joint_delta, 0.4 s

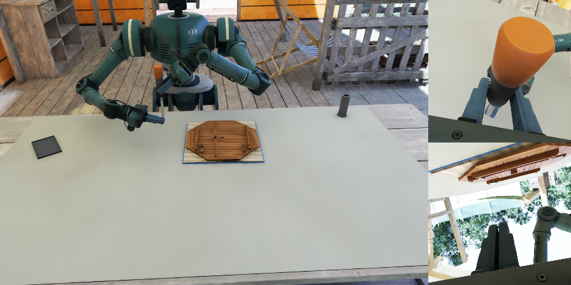R joints 21 48 -36 108 -60 45 -72, 425 -78 123, 17 97 -19, -99 17 0, 2. L joints 63 23 -50 111 -101 71 -5, 429 -66 268, 13 -79 -60, -99 -17 0, 29. Torso joints 334. Base. Camera 1610 95 793, -83 3 -55, 5 100 -1

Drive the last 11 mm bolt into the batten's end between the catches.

R508502500503499500510501 L500500501501501500500471 B500500500
